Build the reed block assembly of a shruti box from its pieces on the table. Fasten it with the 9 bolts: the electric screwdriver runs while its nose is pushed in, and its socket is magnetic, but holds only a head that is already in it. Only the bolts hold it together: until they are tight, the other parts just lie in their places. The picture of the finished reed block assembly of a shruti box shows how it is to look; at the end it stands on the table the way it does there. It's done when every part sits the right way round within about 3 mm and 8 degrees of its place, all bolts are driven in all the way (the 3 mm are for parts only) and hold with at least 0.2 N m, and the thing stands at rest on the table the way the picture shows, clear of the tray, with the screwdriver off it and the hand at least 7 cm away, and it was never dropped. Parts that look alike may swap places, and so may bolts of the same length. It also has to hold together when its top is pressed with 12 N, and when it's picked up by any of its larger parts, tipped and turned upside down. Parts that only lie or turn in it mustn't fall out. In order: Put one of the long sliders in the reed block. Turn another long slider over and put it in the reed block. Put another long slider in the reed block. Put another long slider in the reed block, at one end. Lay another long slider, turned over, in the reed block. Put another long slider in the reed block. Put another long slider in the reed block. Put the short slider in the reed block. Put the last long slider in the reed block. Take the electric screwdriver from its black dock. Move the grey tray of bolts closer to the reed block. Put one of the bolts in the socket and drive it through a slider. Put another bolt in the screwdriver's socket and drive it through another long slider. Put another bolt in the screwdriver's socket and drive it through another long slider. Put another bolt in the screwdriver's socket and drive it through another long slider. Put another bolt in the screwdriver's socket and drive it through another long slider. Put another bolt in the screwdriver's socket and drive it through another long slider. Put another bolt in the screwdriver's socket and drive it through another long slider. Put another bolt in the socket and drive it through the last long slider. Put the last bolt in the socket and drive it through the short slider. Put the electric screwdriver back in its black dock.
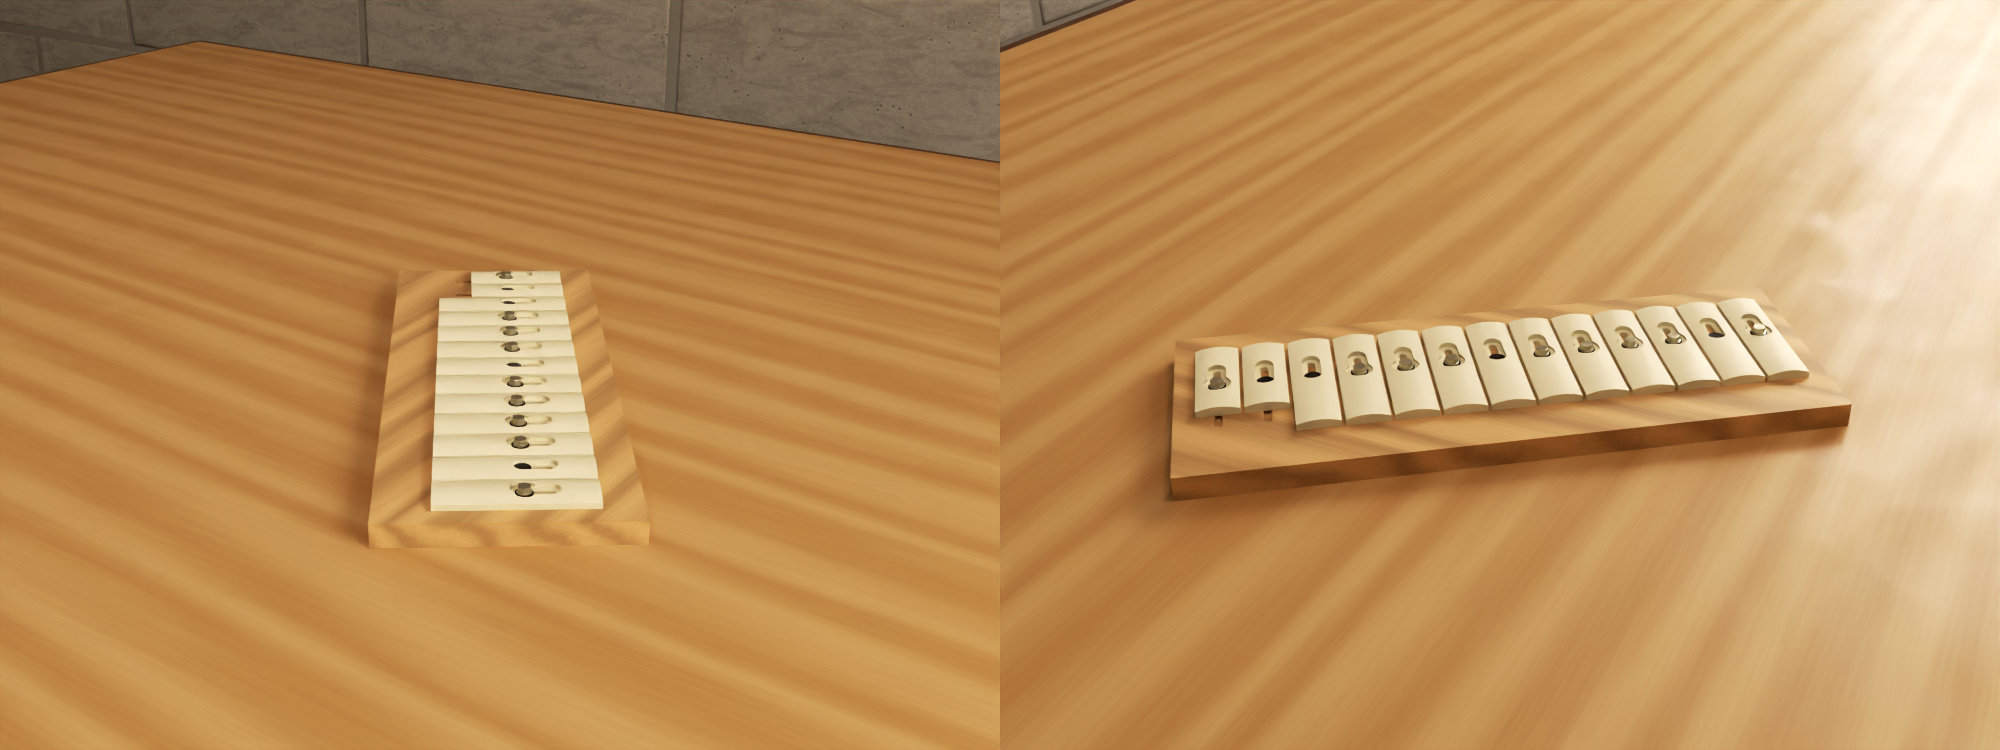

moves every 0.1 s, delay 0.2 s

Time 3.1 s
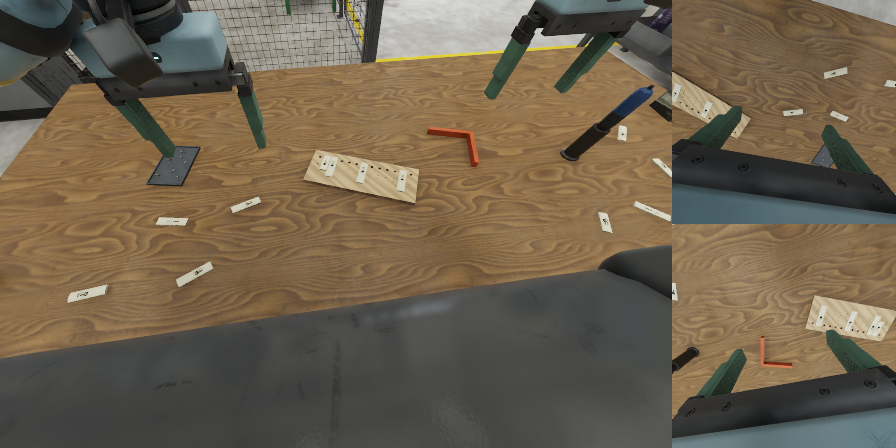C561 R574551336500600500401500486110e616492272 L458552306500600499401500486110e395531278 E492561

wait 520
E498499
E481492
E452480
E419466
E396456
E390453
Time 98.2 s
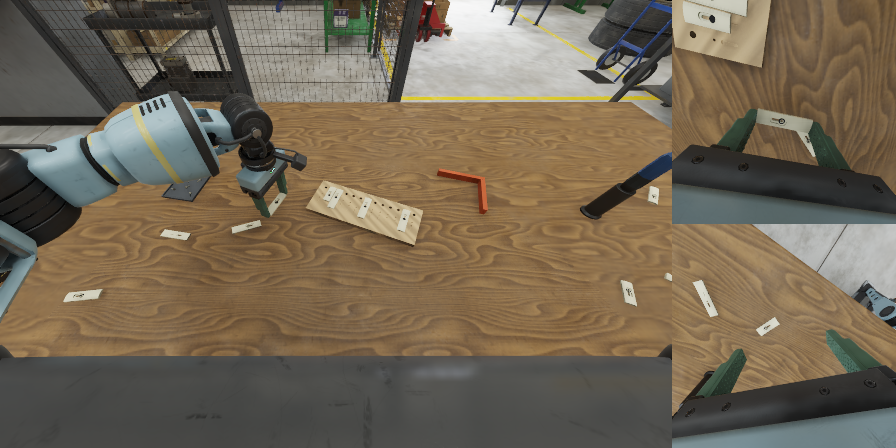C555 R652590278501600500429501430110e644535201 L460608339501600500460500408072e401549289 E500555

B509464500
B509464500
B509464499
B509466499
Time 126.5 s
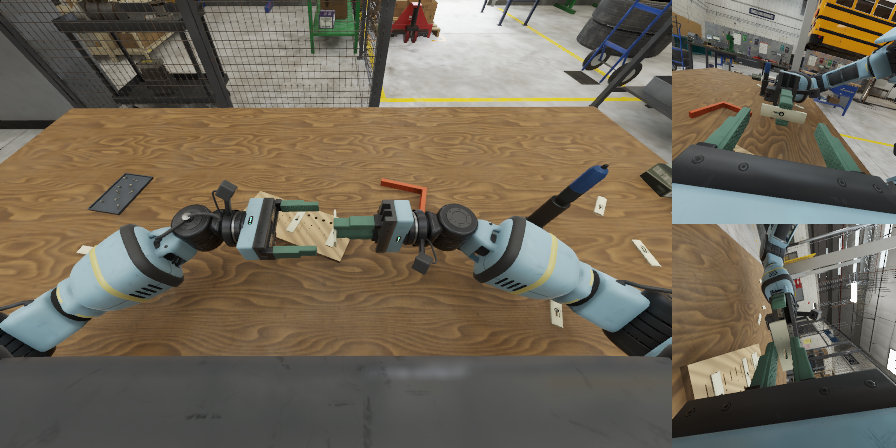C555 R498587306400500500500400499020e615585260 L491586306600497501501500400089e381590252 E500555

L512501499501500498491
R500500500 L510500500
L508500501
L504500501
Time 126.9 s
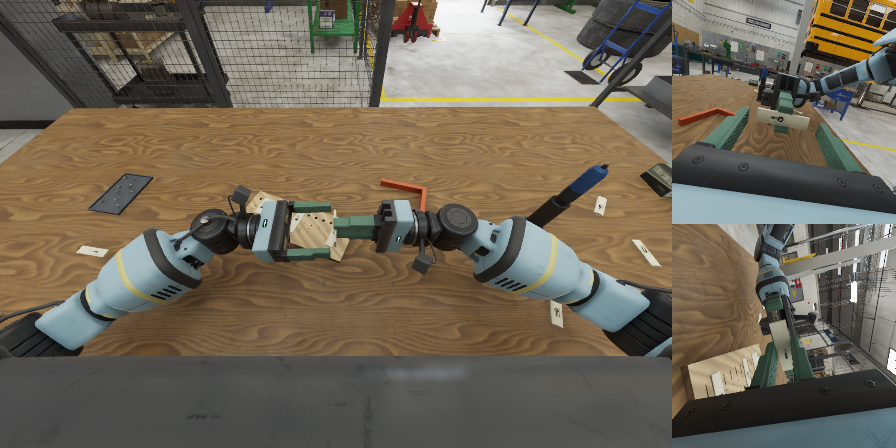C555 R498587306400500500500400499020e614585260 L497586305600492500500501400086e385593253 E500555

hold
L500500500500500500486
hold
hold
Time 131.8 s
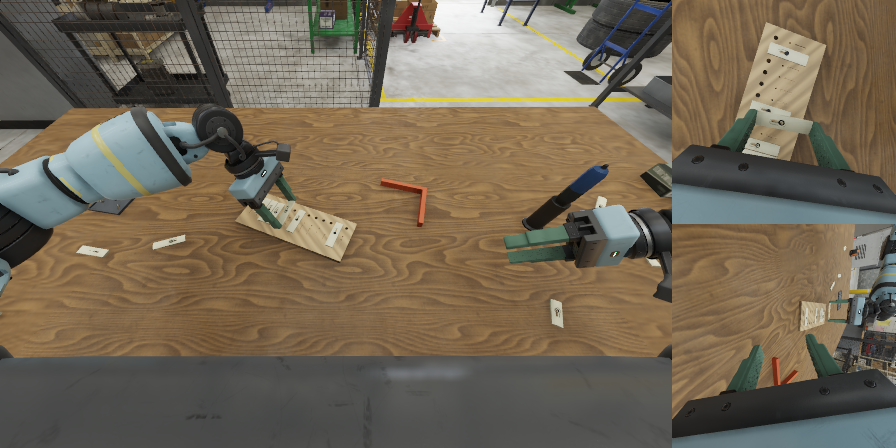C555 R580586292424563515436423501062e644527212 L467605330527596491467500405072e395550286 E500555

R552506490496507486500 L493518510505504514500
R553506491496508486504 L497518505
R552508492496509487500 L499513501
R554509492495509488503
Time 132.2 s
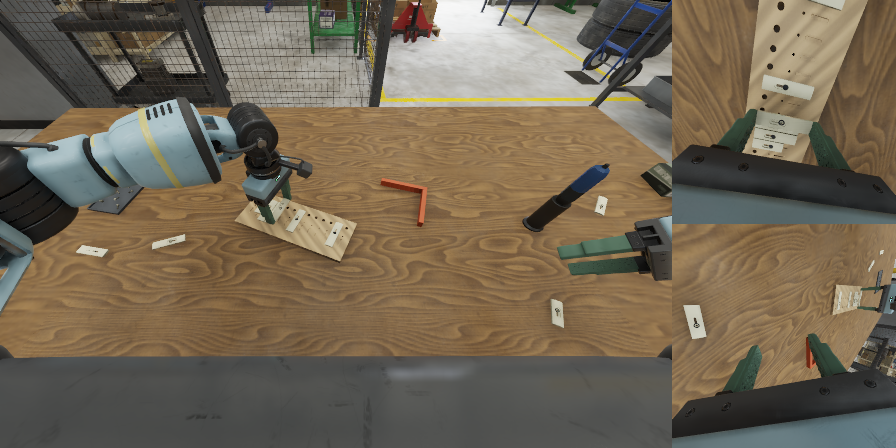C555 R603588288441578520422439512069e642518204 L463612336500600500461500408072e402549290 E500555

R554510491495510488500
R554510489495510488504 L501500500
R553510487494510489500
R553511486494511490503
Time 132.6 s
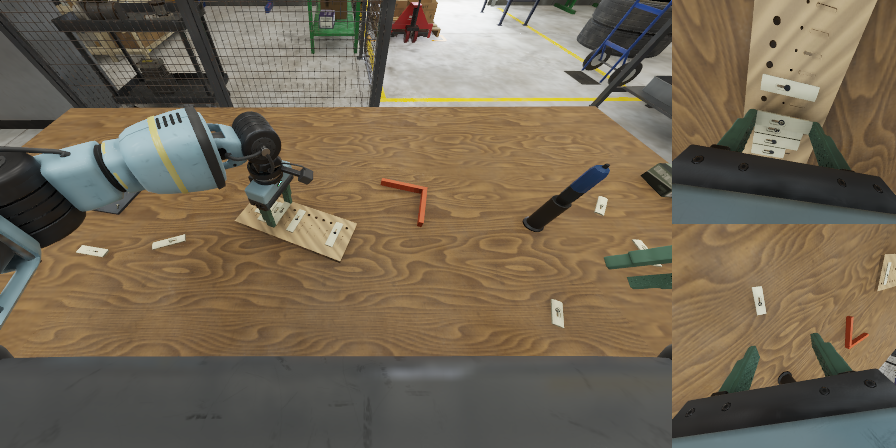C555 R624591284458588521416453526072e640514202 L463614336500600500461500408072e402550289 E500555

R552511488494512491500
R553512490493513491504
R553512490493512491500
R553512488493512492503
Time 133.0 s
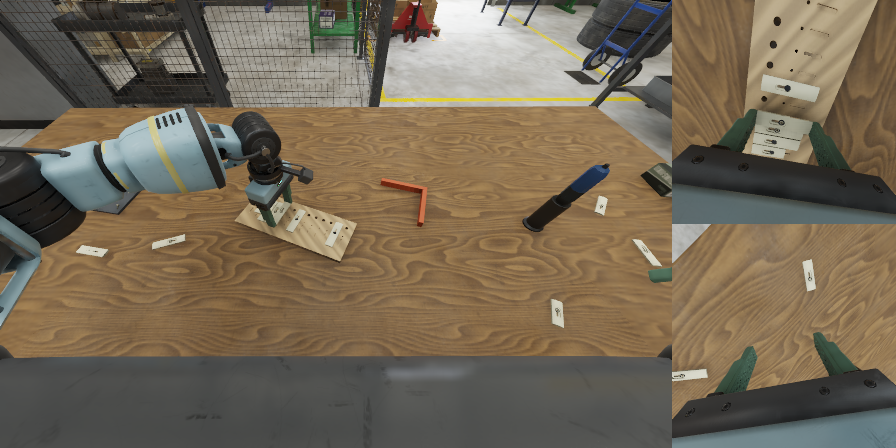C555 R651597278477596518416471547083e640511204 L463614336500600500461500408072e402550290 E500555

R552511487493513493500
R551512487493514494503
R549511488493514494500
R544511489493512495500
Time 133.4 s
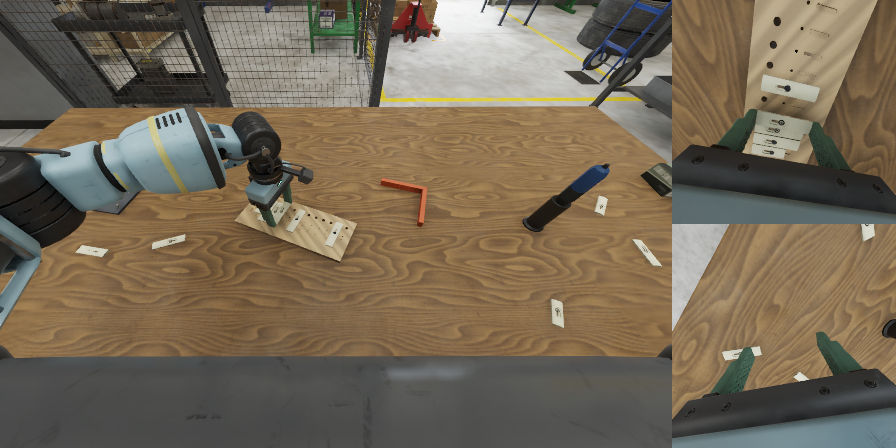C555 R672601273489599511423484562086e641514207 L463614336500600500461500408072e402550290 E500555

R529515493495508497500
R514518497
R504512499
R501504500
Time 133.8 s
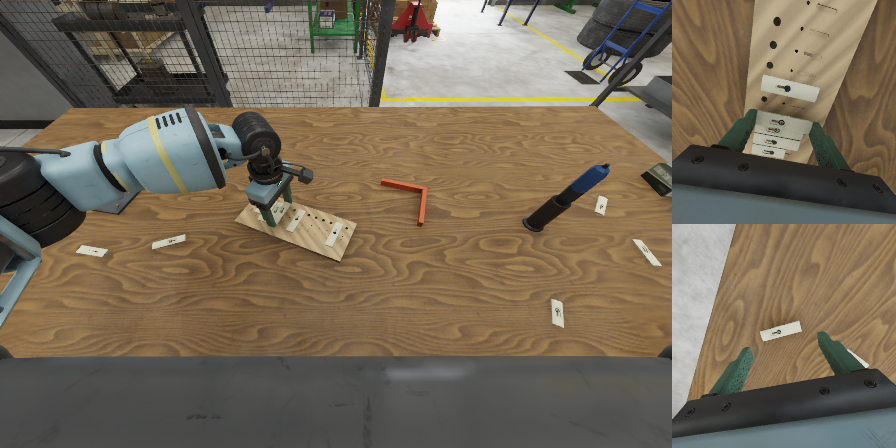C555 R690606268497600503435495576089e644523213 L463614336500600500461500408072e402550289 E500555

hold
hold
hold
hold
hold
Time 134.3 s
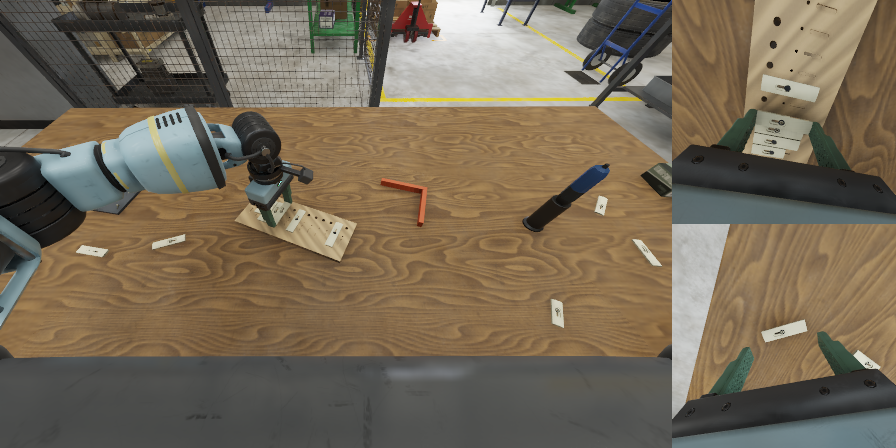C555 R691610268497600503435496576089e644526214 L463614336500600500461500408072e402550290 E500555

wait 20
L500503500
L500507501501500501500
L500509501
L500507501
L500504501501500500500
L500502500
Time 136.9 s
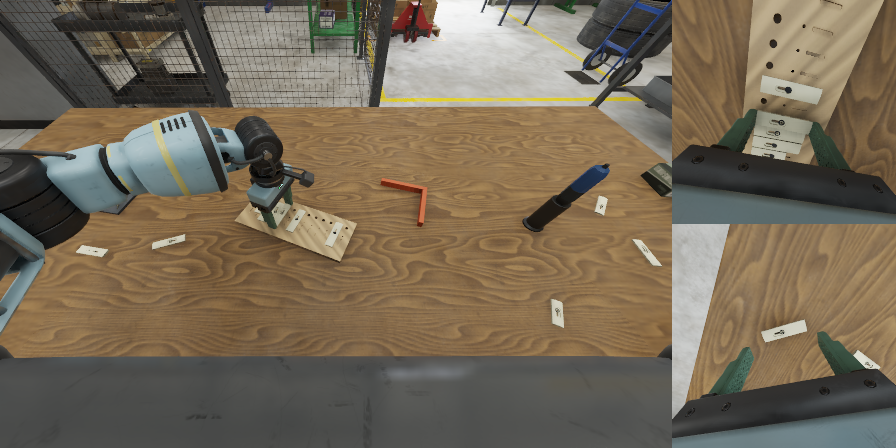C555 R691610268497600503435496576089e644526214 L463617336499600501461500408072e402551290 E500555

L499503500
L498502501
hold
L497503501
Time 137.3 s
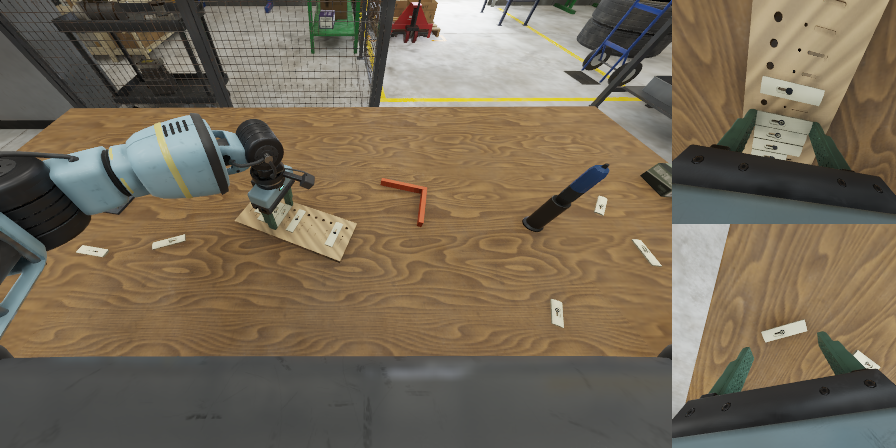C555 R691610268497600503435496576089e644526214 L463618336499600502461501408072e402551290 E500555

hold
L498502501
L499502501
L500502500
L500502501
L500502502
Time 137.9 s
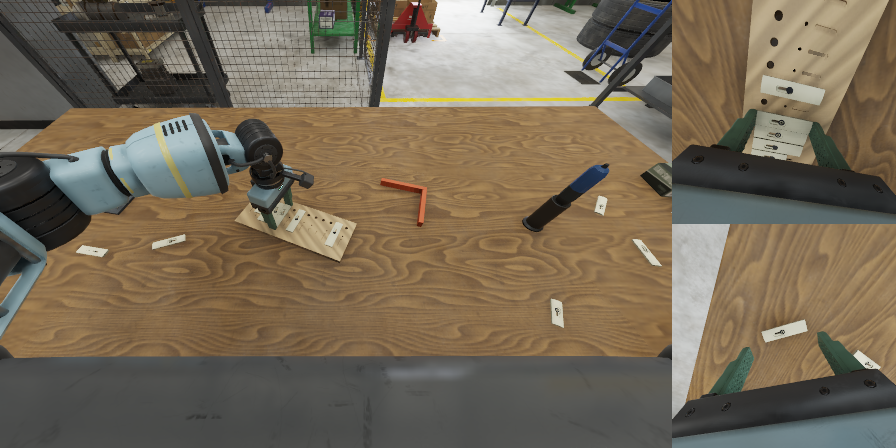C555 R691610268497600503435496576089e644526214 L463618336499600501461501408072e402551290 E500555

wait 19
L500501502
L500499502
L500498502
L499497502
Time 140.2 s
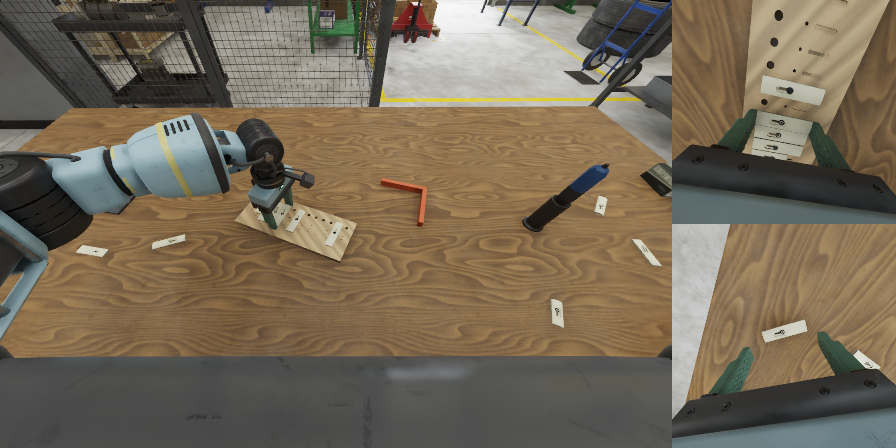C555 R691610268497600503435496576089e644526214 L463618337499600501461500408072e403551290 E500555

L499498501
hold
hold
hold
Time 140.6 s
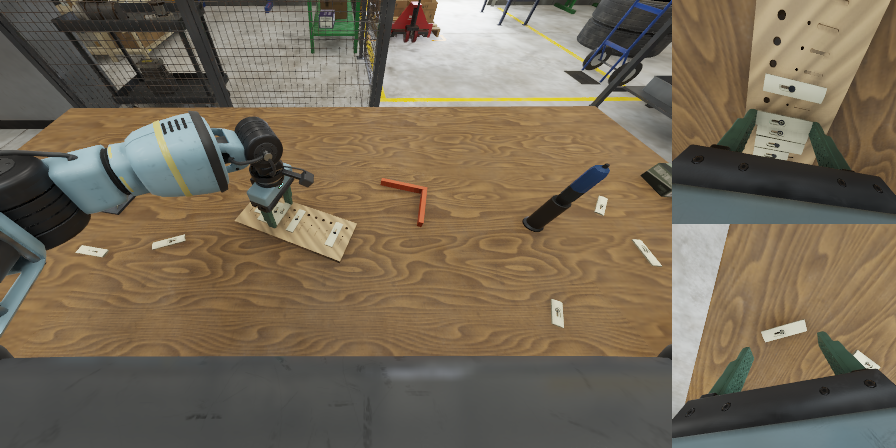C555 R691610268497600503435496576089e644526214 L462617337499600502461501408072e402551290 E500555

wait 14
L500501499
L501503497
L501504497
hold
L500503499
hold
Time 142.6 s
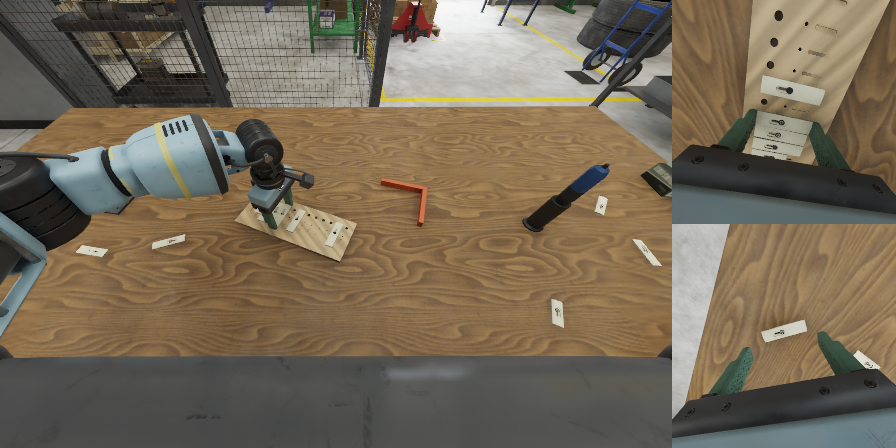C555 R691610268497600503435496576089e644526214 L463618336499600501461501408072e402551290 E500555

L499504499
L498504499
hold
L499504498
L500503498500501501500
L500503497
L501503497
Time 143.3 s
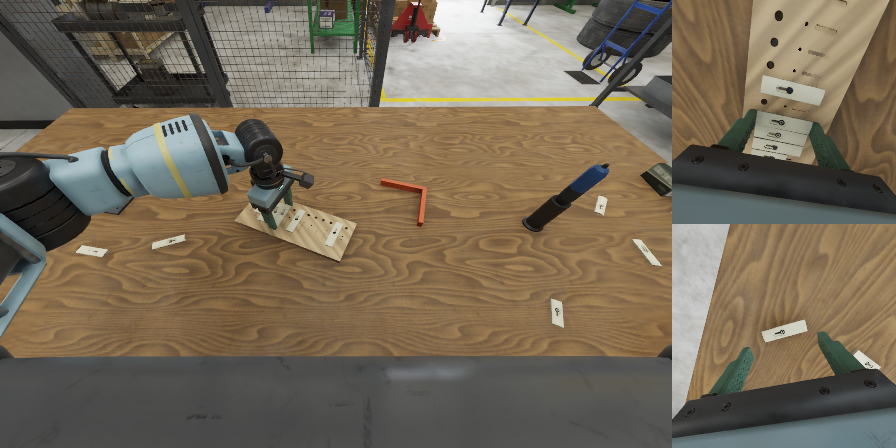C555 R691610268497600503435496576089e644526214 L463618336499600501461501408072e402551290 E500555

L501503496
L501503497
L500503498
L500503499
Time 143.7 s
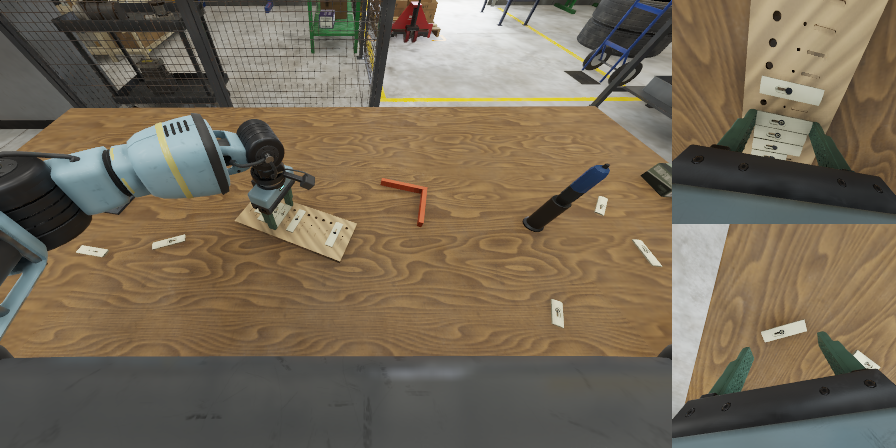C555 R691610268497600503435496576089e644526214 L463618336498600501460501408072e403551290 E500555

L500503500
L500503501
hold
hold
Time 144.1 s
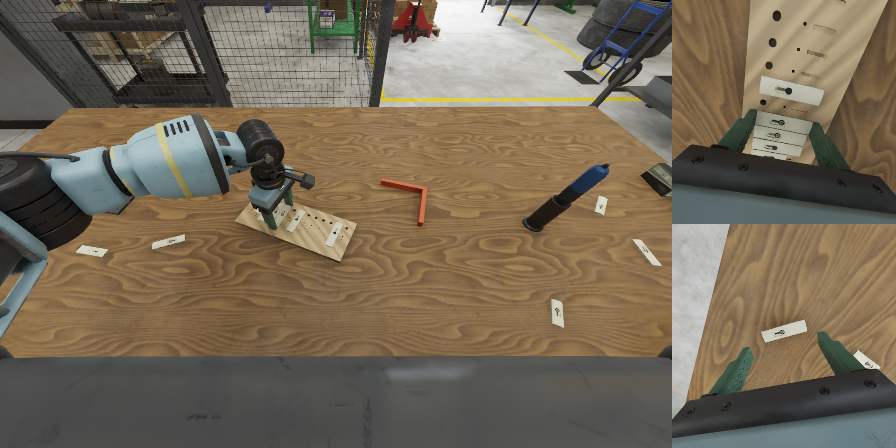C555 R691610268497600503435496576089e644526214 L463618336498600501460500408072e403551290 E500555

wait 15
L500502501
L500500501
L500499501
L500498502
hold
hold
hold
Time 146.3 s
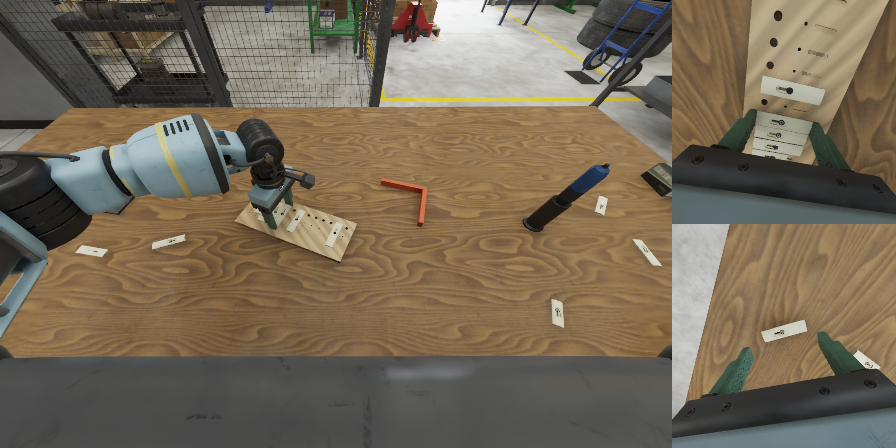C555 R691610268497600503435496576089e644526214 L463617336499600501460500408072e403551290 E500555

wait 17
L500501498
L499503497500499500500
L499503499
L499502500
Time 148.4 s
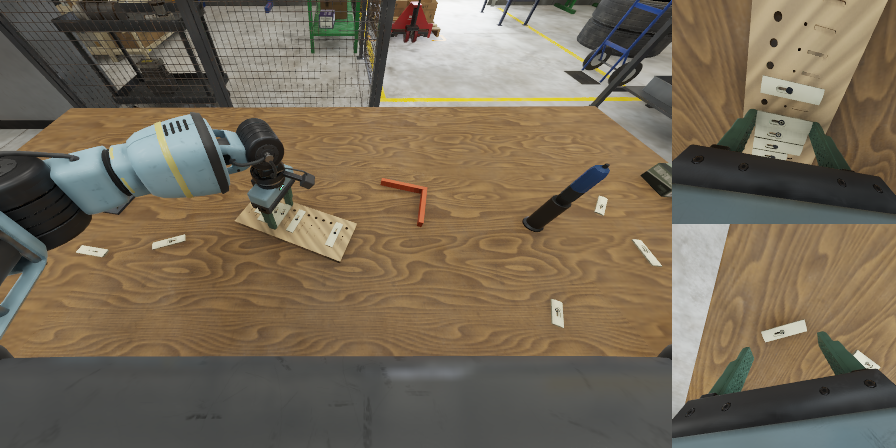C555 R691610268497600503435496576089e644526214 L463618336499600501460501408072e403551290 E500555

hold
L498503500
L497503501
hold
L498503501
L499503501
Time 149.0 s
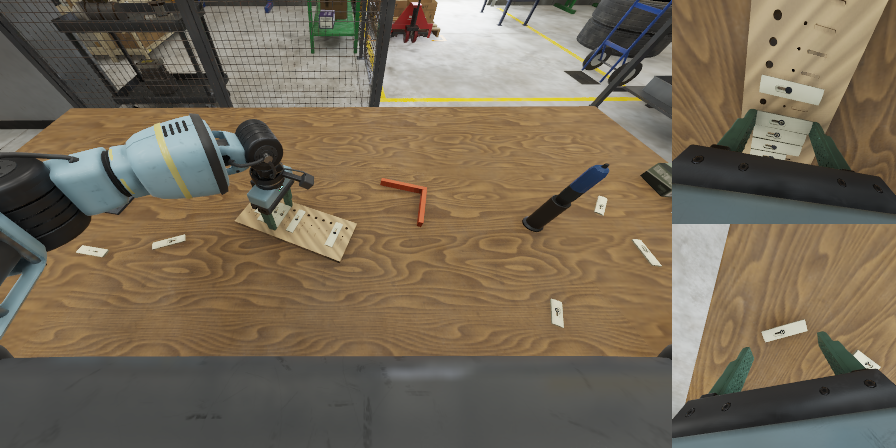C555 R691610268497600503435496576089e644526214 L462618336499600501461500408072e402552290 E500555

L500503500
hold
L501503500
L501503499
L500503499
L499502500
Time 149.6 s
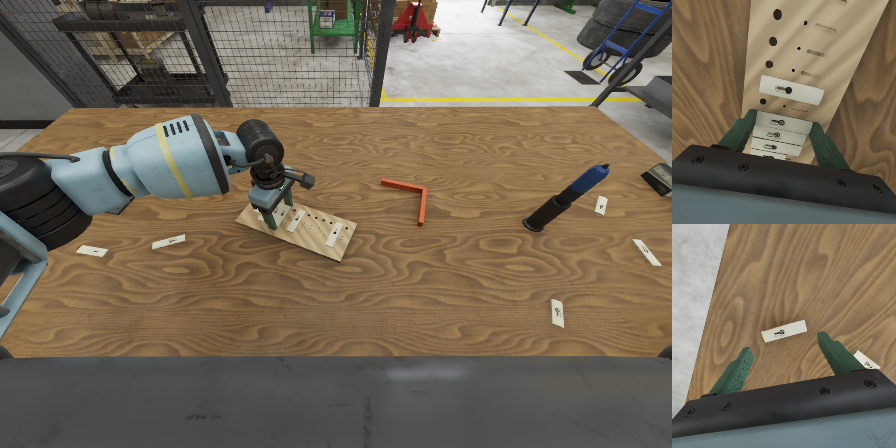C555 R691610268497600503435496576089e644526214 L463618336498600501461500408072e402552290 E500555

L499502501
L500502502
hold
hold
L500502501501500500500
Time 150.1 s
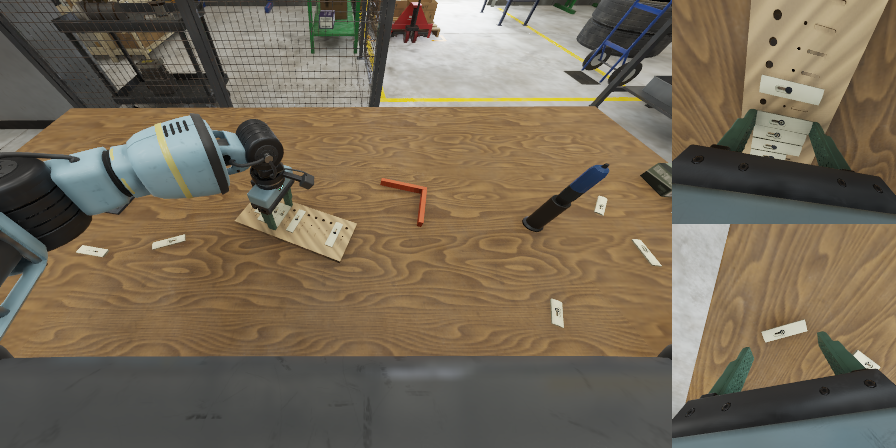C555 R691610268497600503435496576089e644526215 L463618336499600501461500408072e402552290 E500555

hold
hold
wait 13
L499502501501500500514
L499502501501500500510
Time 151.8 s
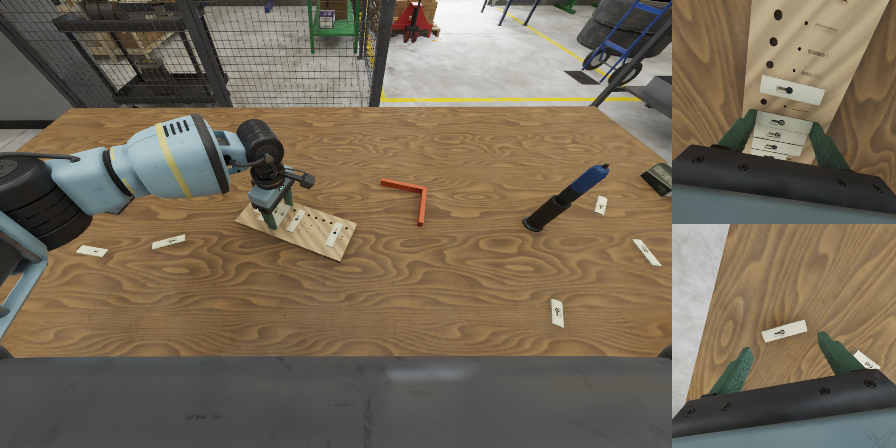C555 R691610268497600503435496576089e644526214 L463618336499600501461500408072e403552290 E500555

hold
hold
hold
hold
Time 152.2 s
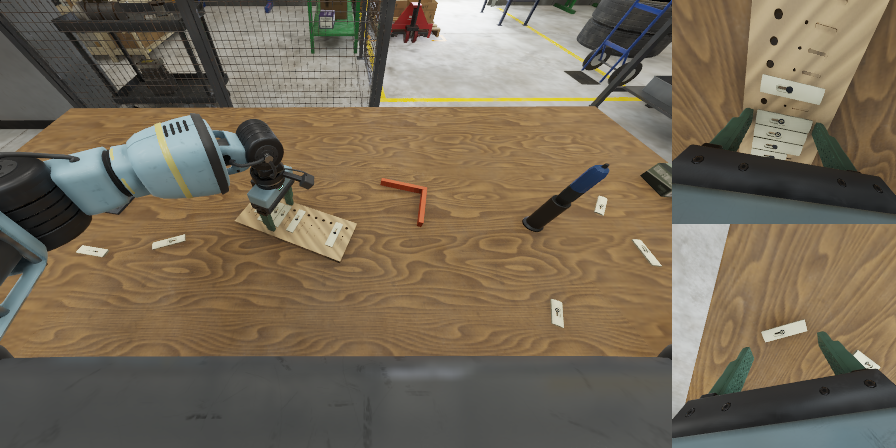C555 R691610268497600503435496576089e644526214 L462618336499600501461500408082e402552290 E500555

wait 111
L498496500
L495483500501501500500
L484475497500506499504
L467477493499512500500
L455481490499516500500
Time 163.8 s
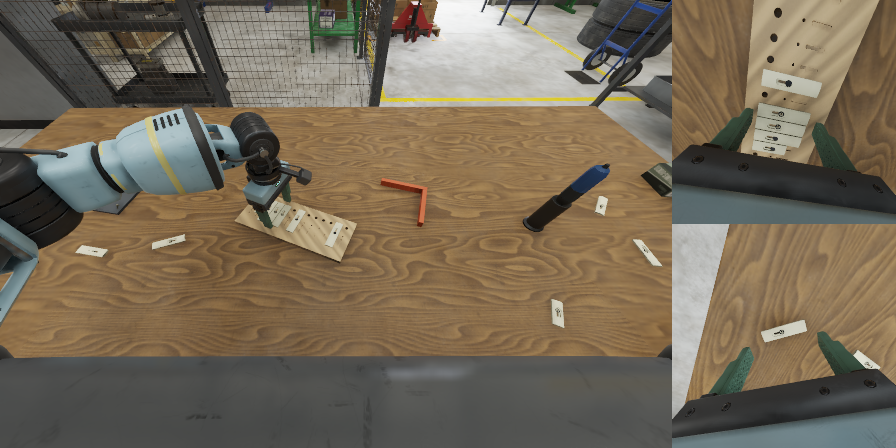C555 R691610268497600503435496576089e644526214 L461613336499600502459501409082e401550289 E500555

L451484489499517500500
L451487487499517500500e465488475
L451490485498518500500
L452493485498518501500
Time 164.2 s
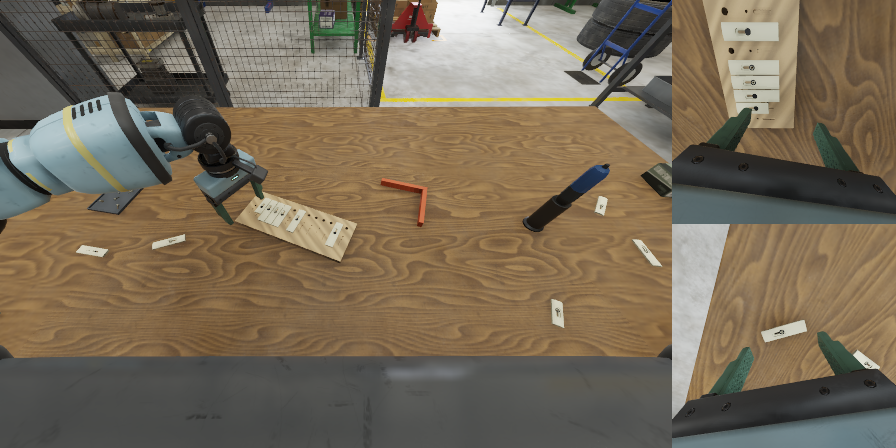C555 R691609268497600503435496576089e644526214 L441605332499600501439500421086e386545281 E500555

L452497486498518501500
L451500486498517501505
L451504485499517501500
L452505486499517501503
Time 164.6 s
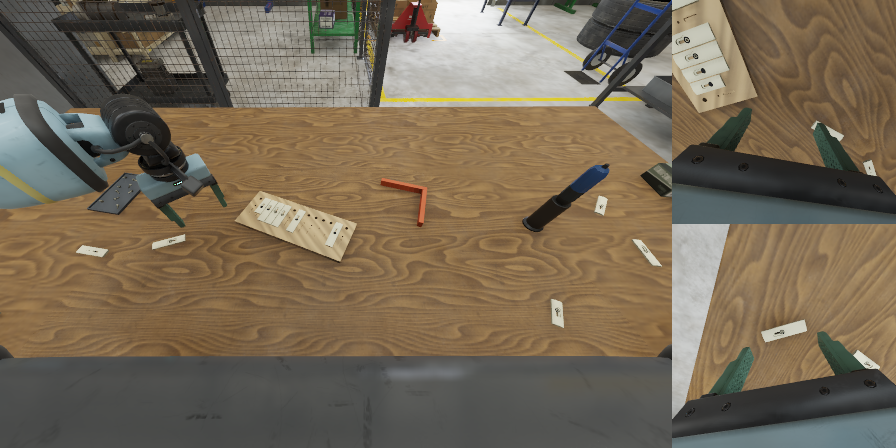C555 R691610268497600503435496576089e644526214 L419602325499600499419498441086e372542268 E500555

L455505488499517501500
L465508492499513501500
L481515495499506500500e495500490
L492516498
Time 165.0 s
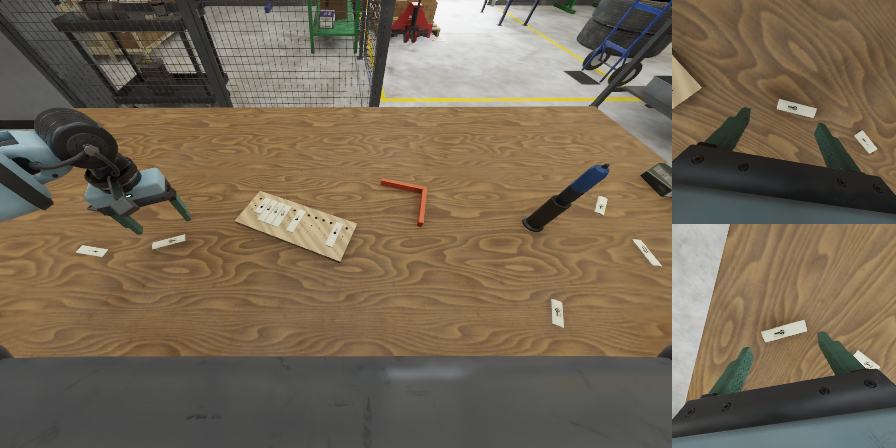C555 R691610268497600503435496576089e644526214 L399605319497600499407497463089e363542255 E500555

L497508500500501501500
hold
hold
hold
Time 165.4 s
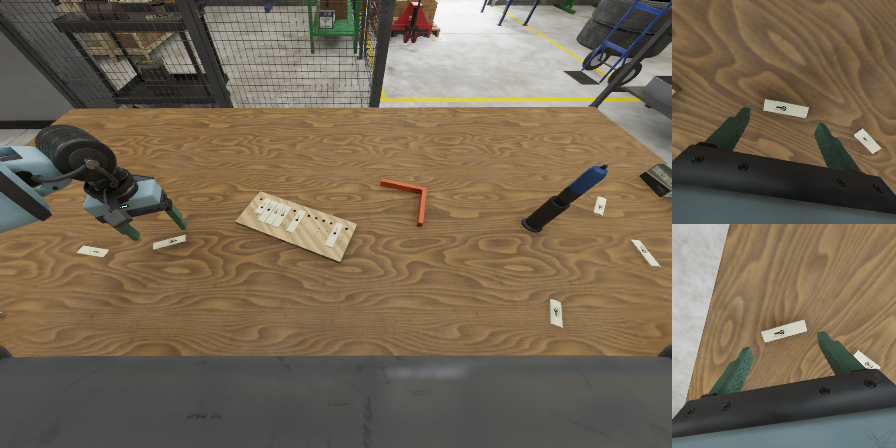C555 R691610268497600503435496576089e644526215 L395610319496600498406496467089e361543252 E500555

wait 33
L500501499500499500503
L500509499
L499519498500498500495
L498520498500498500500
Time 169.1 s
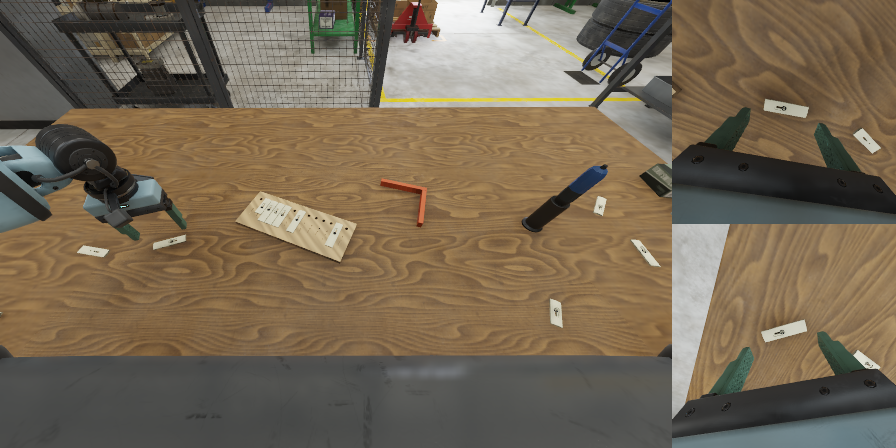C555 R691610268497600503435496576089e644526215 L395610319496600498406496466090e361543252 E500555

L498516499501498500491
L498513500
L498511499500500500500
L499506499
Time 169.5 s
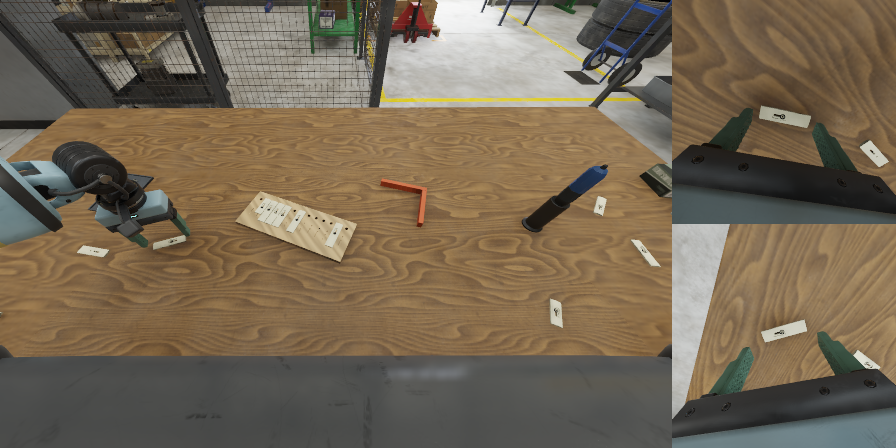C555 R691610268497600503435496576089e644526215 L395618318496600498407496464083e362546252 E500555

hold
hold
L500500500500500500486
hold
